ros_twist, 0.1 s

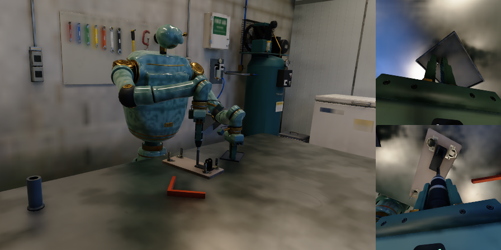R 539 -142 153, 0 0 -100, 71 -71 0, 33. L 532 106 15, 0 0 -100, -91 41 0, 11. Base. Camera 1353 -945 447, -72 66 -21, 67 75 4

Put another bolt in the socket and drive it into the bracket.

right_twist: {linear: {x: 0.000, y: 0.000, z: 0.000}, angular: {x: 0.00, y: 0.00, z: 0.00}}
right_gripper: {position: 0.000}
left_twist: {linear: {x: 0.000, y: 0.000, z: 0.000}, angular: {x: 0.00, y: 0.00, z: 0.00}}
left_gripper: {position: 0.021}
cmd_vel: {linear: {x: 0.000, y: 0.000}, angular: {z: 0.00}}
